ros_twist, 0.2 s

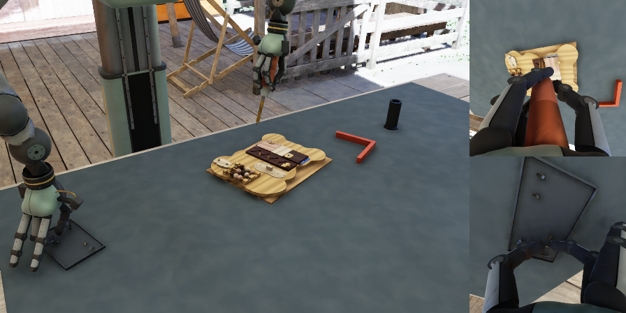R 498 -416 17, 0 0 -100, 68 -74 0, 7, tips 0 -13 129, 23 100 132, 0 12 131, -23 102 129. L 368 253 209, 8 -21 -97, 0 98 -21, 27, tips 0 15 144, 23 0 146, 0 -30 147, -23 -1 146. Base. Camera 1332 -454 644, -74 45 -50, 52 85 0

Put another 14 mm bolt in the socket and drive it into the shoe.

right_twist: {linear: {x: -0.001, y: 0.002, z: 0.002}, angular: {x: 0.00, y: 0.00, z: 0.00}}
right_gripper: {position: 0.008}
right_thumb: {thumb_x: 0.000, thumb_y: 0.000, thumb_z: 0.000}
right_index: {index_x: 0.000, index_y: 0.000, index_z: 0.000}
right_middle: {middle_x: 0.000, middle_y: 0.000, middle_z: 0.000}
right_ring: {ring_x: 0.000, ring_y: 0.000, ring_z: 0.000}
left_twist: {linear: {x: -0.029, y: 0.099, z: -0.074}, angular: {x: 0.12, y: 0.01, z: 0.01}}
left_gripper: {position: 0.012}
left_thumb: {thumb_x: 0.000, thumb_y: 0.000, thumb_z: 0.000}
left_index: {index_x: 0.000, index_y: 0.000, index_z: 0.000}
left_middle: {middle_x: 0.000, middle_y: 0.000, middle_z: 0.000}
left_ring: {ring_x: 0.000, ring_y: 0.000, ring_z: 0.000}
cmd_vel: {linear: {x: 0.000, y: 0.000}, angular: {z: 0.00}}
